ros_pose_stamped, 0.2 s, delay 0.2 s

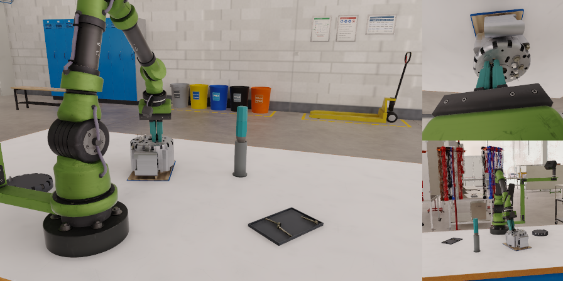R 382 36 123, 24 11 -96, -42 91 0, 8. Camera -504 -452 383, 91 31 -26, 33 -94 1
pose: {position: {x: 0.3822, y: 0.0356, z: 0.1230}, orientation: {x: -0.215, y: 0.967, z: 0.029, w: 0.132}}
gripper: {position: 0.0082}

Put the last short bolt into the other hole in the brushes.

pose: {position: {x: 0.3824, y: 0.0356, z: 0.1226}, orientation: {x: -0.215, y: 0.967, z: 0.029, w: 0.132}}
gripper: {position: 0.0232}
